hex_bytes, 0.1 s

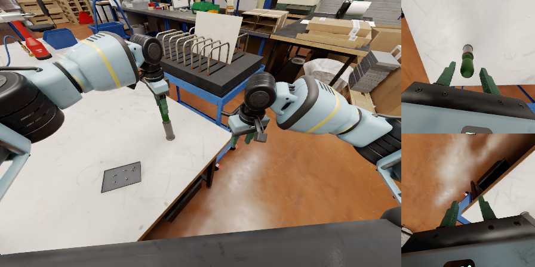R 144 388 293, 0 100 1, -96 0 -27, 46. L -158 344 442, 0 100 0, -57 0 82, 56. Base. Camera 542, 0 76 65, 100 0 0

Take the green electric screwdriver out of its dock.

80080080080080080095A7F57FC8AA8008008007D2800800800
